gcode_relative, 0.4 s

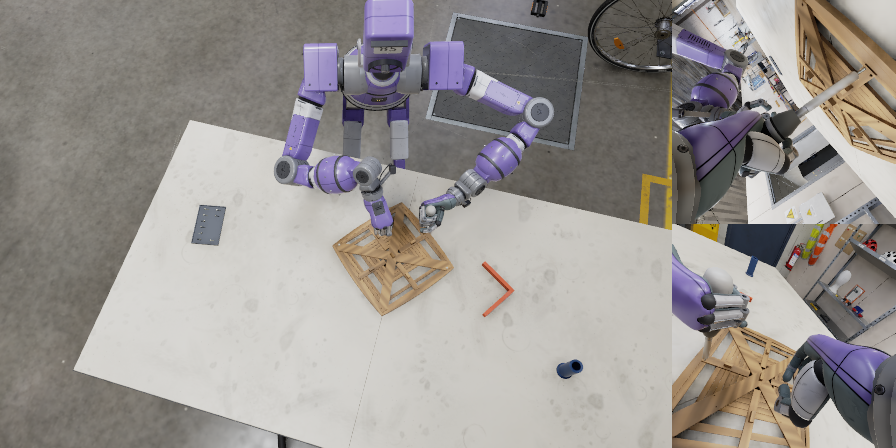R 502 1 137, 0 0 -100, 94 34 0, 0, tips 18 36 106, 18 58 108, 7 44 74, -10 40 66. L 537 136 161, 96 -26 -5, 26 96 5, 0, tips 35 -63 103, 20 -37 69, 5 -35 68, -9 -33 63. Base. Camera 1170 -88 1689, -40 -4 -92, -1 100 -3

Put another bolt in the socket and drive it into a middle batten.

T2 G91 G1 X-0.1 Y-0.8 Z-6.9
T2 M100 (index) 0.4 -0.4 0.9
